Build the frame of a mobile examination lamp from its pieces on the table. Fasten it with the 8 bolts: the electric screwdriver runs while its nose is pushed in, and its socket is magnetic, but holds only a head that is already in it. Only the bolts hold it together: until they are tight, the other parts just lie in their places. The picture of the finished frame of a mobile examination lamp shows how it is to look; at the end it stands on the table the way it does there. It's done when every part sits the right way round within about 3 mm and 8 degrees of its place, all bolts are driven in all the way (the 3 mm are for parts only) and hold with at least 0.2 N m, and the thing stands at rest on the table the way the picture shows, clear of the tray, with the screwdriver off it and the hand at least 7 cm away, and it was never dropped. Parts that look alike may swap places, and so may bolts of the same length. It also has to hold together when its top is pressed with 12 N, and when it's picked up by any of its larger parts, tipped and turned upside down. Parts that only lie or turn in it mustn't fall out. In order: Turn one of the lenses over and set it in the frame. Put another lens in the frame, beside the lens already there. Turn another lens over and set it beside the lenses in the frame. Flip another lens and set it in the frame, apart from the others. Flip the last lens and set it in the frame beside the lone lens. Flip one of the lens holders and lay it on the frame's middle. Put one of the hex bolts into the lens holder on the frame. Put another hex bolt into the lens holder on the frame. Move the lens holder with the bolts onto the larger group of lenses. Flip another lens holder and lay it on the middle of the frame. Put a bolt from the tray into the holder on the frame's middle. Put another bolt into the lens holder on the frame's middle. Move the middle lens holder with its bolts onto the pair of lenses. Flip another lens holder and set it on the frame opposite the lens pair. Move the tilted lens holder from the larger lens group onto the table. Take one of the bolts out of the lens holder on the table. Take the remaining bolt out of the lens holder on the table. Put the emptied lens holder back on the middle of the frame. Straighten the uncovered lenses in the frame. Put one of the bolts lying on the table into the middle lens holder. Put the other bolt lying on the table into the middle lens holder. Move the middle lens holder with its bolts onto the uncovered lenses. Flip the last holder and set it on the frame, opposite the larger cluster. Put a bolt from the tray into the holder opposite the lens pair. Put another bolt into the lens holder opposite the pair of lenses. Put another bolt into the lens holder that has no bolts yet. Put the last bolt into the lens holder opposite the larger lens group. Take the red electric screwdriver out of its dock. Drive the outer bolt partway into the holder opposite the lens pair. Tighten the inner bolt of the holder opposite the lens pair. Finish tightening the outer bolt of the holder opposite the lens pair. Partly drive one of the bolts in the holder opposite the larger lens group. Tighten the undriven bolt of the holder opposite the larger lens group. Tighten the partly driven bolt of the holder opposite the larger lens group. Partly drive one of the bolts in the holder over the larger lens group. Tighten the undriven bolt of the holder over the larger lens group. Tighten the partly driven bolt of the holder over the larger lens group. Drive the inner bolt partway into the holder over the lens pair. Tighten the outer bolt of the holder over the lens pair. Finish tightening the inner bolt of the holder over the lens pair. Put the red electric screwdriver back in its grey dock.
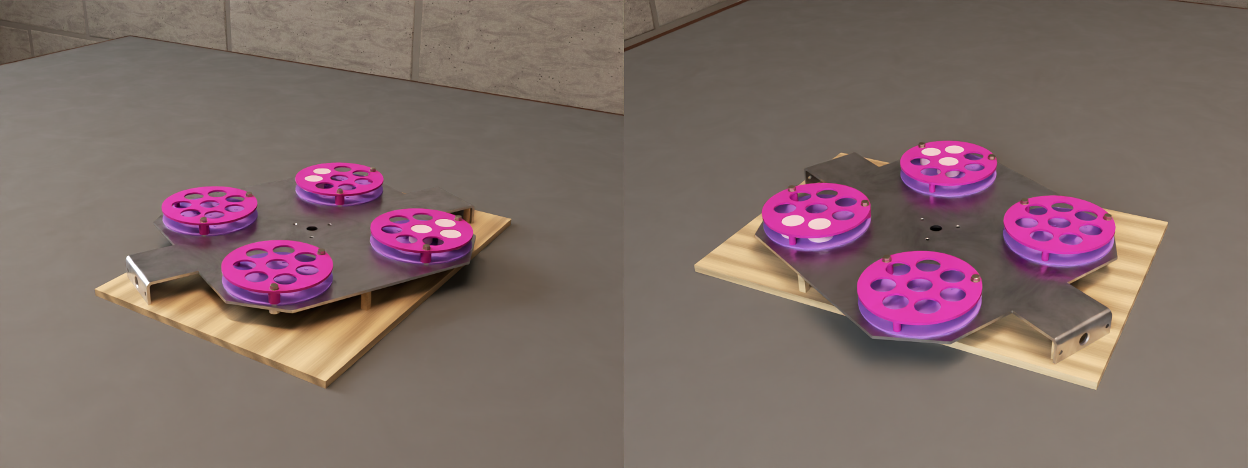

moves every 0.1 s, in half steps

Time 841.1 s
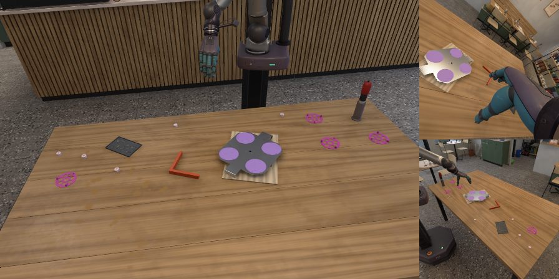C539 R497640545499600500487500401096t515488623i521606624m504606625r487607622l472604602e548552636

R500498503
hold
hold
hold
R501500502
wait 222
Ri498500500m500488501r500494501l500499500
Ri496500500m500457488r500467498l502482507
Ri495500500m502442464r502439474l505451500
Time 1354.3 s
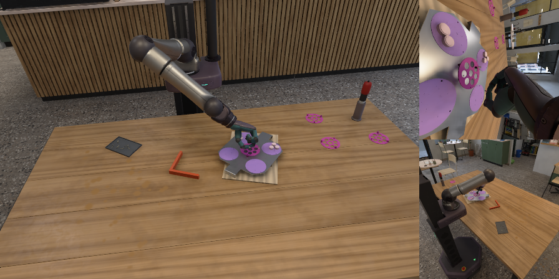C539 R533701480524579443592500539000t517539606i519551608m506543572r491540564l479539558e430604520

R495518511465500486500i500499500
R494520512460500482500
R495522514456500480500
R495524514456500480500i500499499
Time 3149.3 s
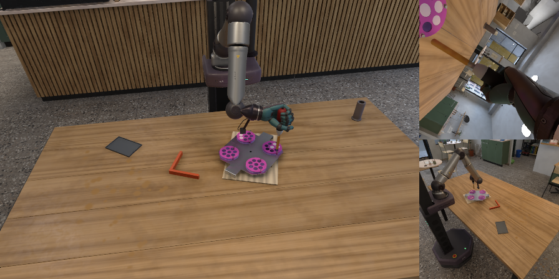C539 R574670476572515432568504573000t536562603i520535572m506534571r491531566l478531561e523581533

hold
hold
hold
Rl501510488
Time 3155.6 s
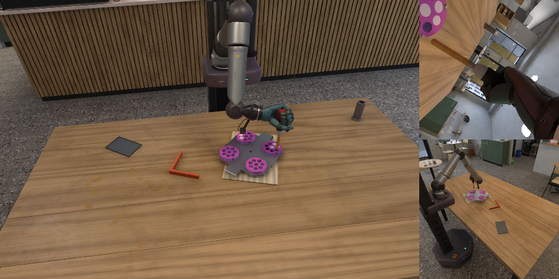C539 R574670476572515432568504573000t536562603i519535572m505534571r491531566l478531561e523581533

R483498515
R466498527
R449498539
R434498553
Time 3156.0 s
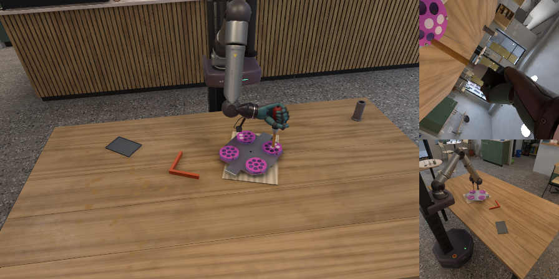C539 R569671480572515432568504573000t536562603i519535572m505534571r491531566l478531561e521580534

R425498560
R421498565
R419498566501500502500
R419498566
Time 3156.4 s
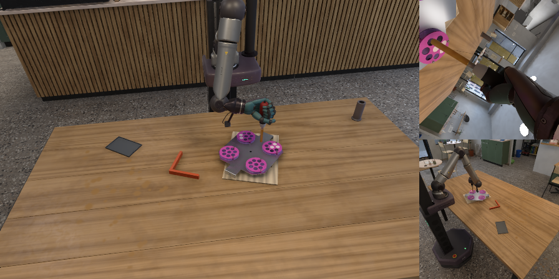C539 R557671490572516432568504573000t536562603i519535572m505534571r491531566l478531561e516578536

R424498562
R436496551m501510487
R454498538
R470498524
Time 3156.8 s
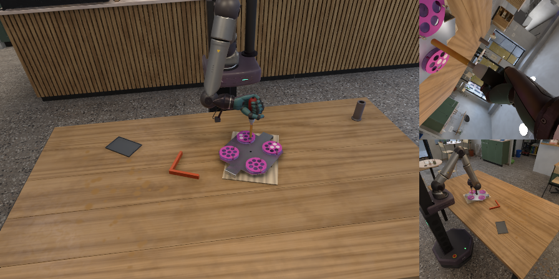C539 R547671498572516432568504573000t536562603i519535572m506534571r491531566l478531561e512576537

hold
hold
hold
hold
hold
hold
Rm500510487
hold
hold
hold
Rr500510486
hold
hold
hold
hold
hold
hold
hold
hold
hold
hold
hold
Ri501511484
hold
hold
Rr499510486
hold
hold
hold
hold
hold
Rm500510488
hold
hold
hold
hold
hold
hold
hold
hold
hold
hold
hold
hold
hold
hold
Rm500510487
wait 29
R498500501
R500502497498500501500
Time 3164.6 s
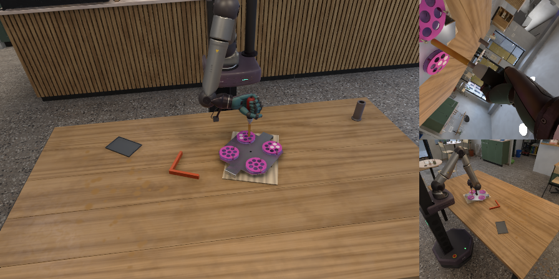C539 R546671499572516432568504573000t536562603i520535572m505534571r491531566l478531561e511576537

R501504494
R503506493
R503508493500500500500
R501508494
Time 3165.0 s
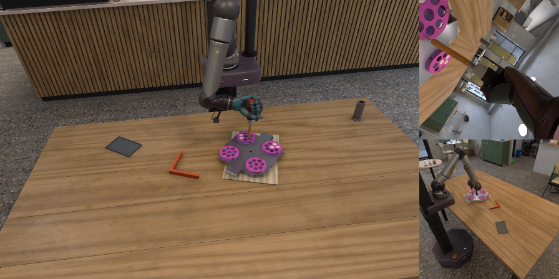C539 R547672497572515432568505573000t536562603i520535572m505534571r491531566l478531561e511577536

R500506497
hold
hold
hold
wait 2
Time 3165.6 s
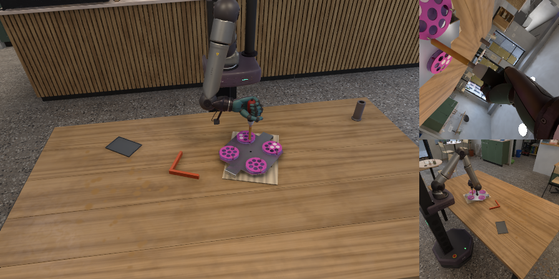C539 R547673497572515432568505573000t536562603i520535572m506534571r491531566l478531561e511578535

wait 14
Rm501510487
hold
hold
hold
hold
hold
hold
hold
hold
Rr500510486
Rm500510488
hold
hold
R500498500
Rl501510490
R503498500
R501498502
hold
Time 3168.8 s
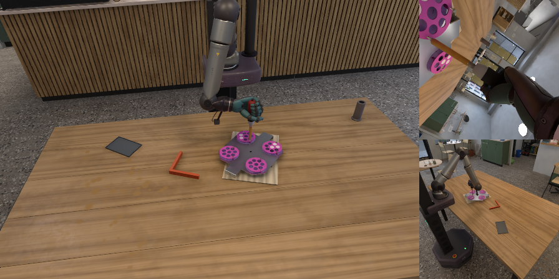C539 R547673497572515432568505573000t536562603i520535572m506534571r491531566l478531562e511578535

Rm500510487l502510489
hold
hold
hold
Rr499510486
hold
hold
Ri500512484
hold
hold
hold
hold
hold
Rl501509488
hold
hold
hold
hold
Ri501511484
Rl502510489
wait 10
R498500501
R498508501
R498512501e503514500
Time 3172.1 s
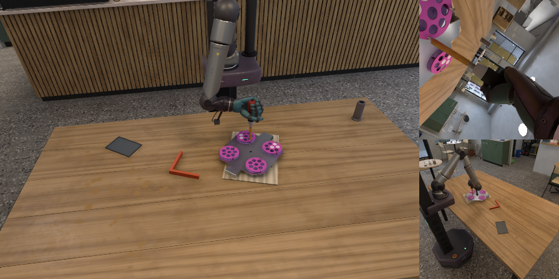C539 R547673496572515432568505573000t536562603i519535572m505534571r491531566l478531561e511578535

hold
hold
hold
hold
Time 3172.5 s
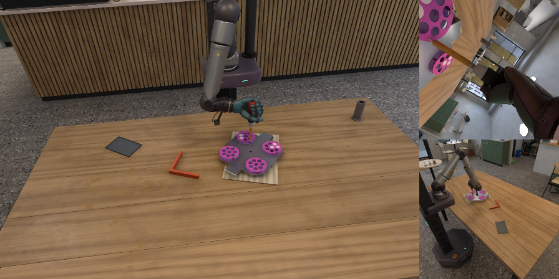C539 R547674496572516432568504573000t536562603i519535572m505534571r491531566l478531561e512579535

hold
hold
hold
hold
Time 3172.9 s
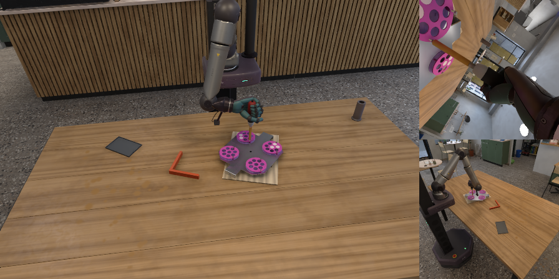C539 R547674497572516432568504573000t536562603i519535572m505534571r491531566l478531561e512579535

Ri501511484
hold
hold
hold
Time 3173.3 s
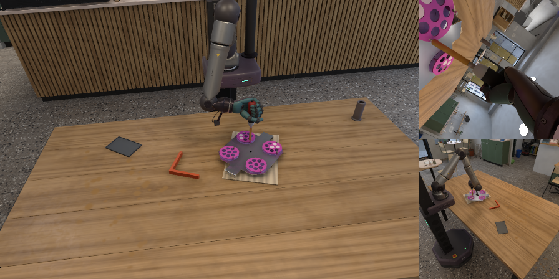C539 R547674496572516432568504573000t536562603i519535572m505534571r491531566l478531561e512579535

R500502503
hold
R501502502
hold
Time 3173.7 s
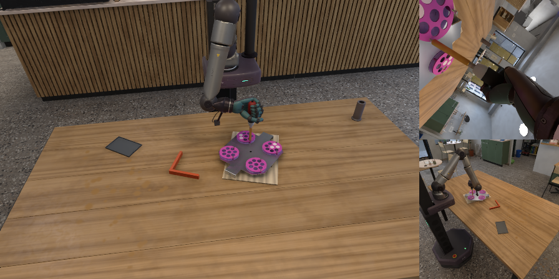C539 R547674496572516432568504573000t536562603i519535572m505534571r491531566l478531561e512579535

R500502500
R500502500l502510488
hold
R503504500
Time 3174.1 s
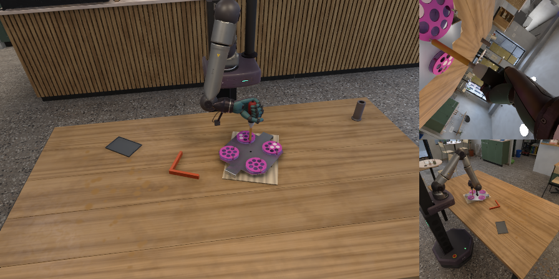C539 R548674496572516432568504573000t536562603i520535572m505534571r491531566l478530561e512579535

Rr500510486
hold
hold
R498502501
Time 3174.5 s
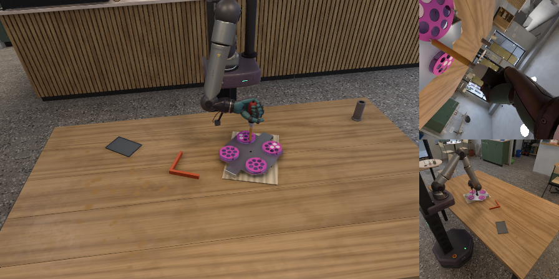C539 R548675496572517432568505573000t536562603i520535572m505534571r491531566l478531561e512579535

hold
hold
hold
hold
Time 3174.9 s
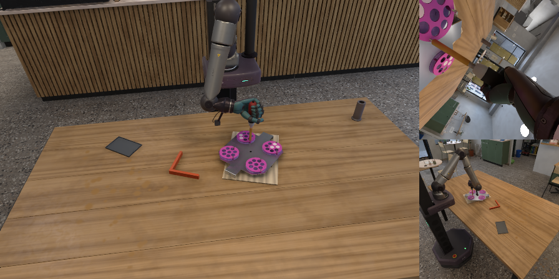C539 R548675496572517432568505573000t536562603i520535572m505534571r491531566l478530561e512579535

Rl503510489
hold
hold
hold
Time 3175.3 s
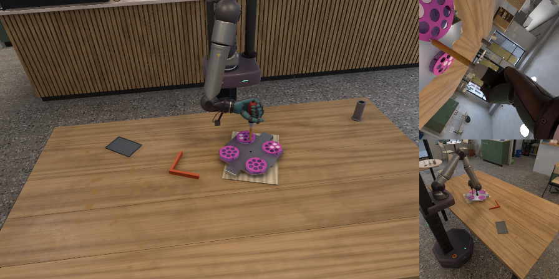C539 R548675496572517432568505573000t536562603i520535572m505534571r491531566l478531561e512579535

hold
hold
Rm501510487l502510489
hold
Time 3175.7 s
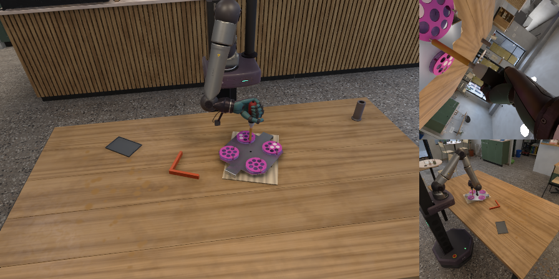C539 R548675496572517432568505573000t536562603i520535572m505534571r491531566l478531561e512579535

hold
hold
hold
Rm500510487
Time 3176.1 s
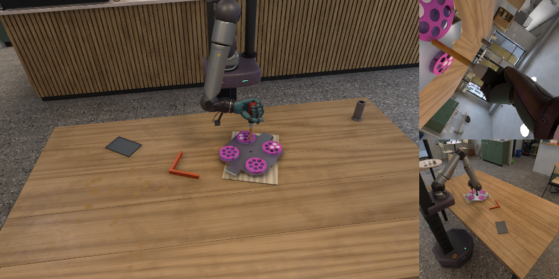C539 R548675496572517432568505573000t536562603i520535572m506534571r491531566l478531561e512579535

hold
hold
hold
hold
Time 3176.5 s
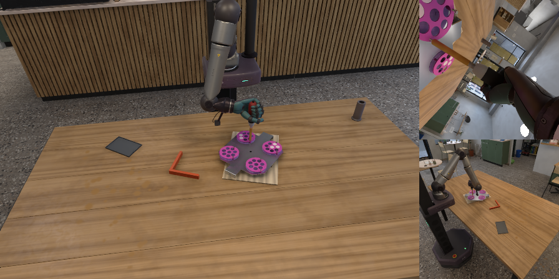C539 R548675496572517432568505573000t536562603i520535572m506534571r491531566l478531561e512579535

Rr499510485
hold
hold
hold
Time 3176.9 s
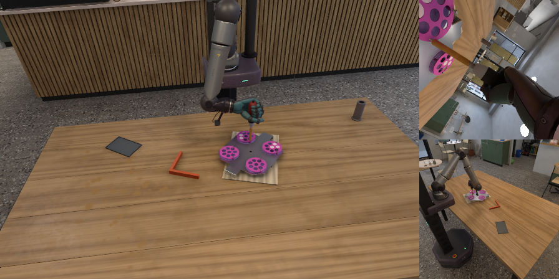C539 R548675496572517432568504573000t536562603i520535572m506534571r491531565l478531561e512579535

hold
Rr499510486
hold
Rl501510489
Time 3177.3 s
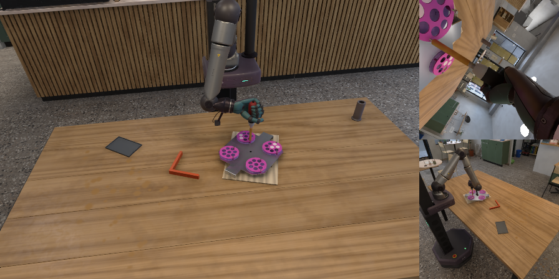C539 R548675496572517432568504573000t536562603i520535572m506534571r491531566l478531561e512579535

hold
hold
hold
hold
hold
Rr500510486
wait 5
R498504501
hold
R498506501
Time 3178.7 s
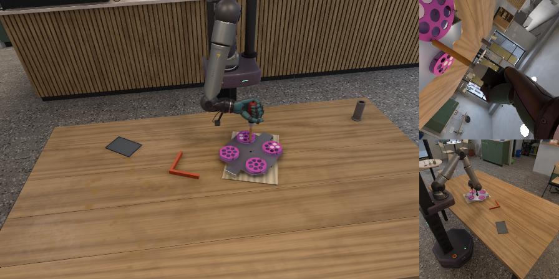C539 R548675496572517432568504573000t536562603i520535572m506534571r491531566l478531561e512580535

hold
hold
hold
Rl502510488
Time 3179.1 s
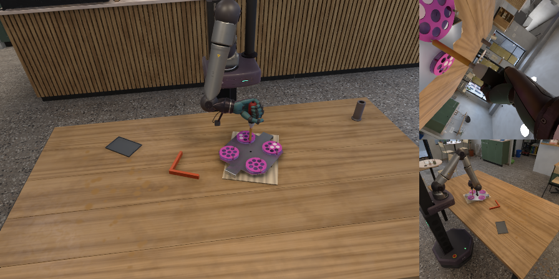C539 R548675496572517432568504573000t536562603i520535572m506534571r491531566l478531561e512580535

hold
hold
hold
hold
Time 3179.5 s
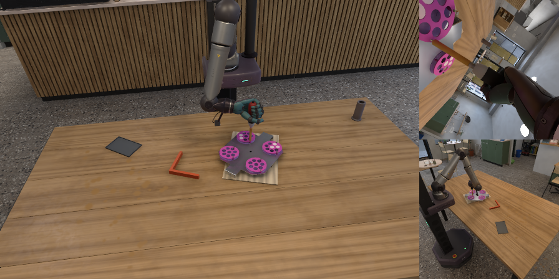C539 R548675496572517432568504573000t536562603i520535572m506534571r491531566l478531561e512580535

hold
hold
Rr499510486
hold
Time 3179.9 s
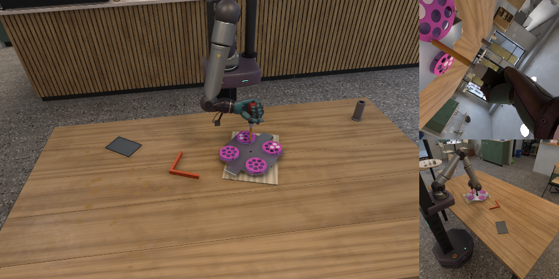C539 R548675496572517432568504573000t536562603i520535572m506534571r491531566l478531561e512580535

hold
hold
Rm500510488
hold
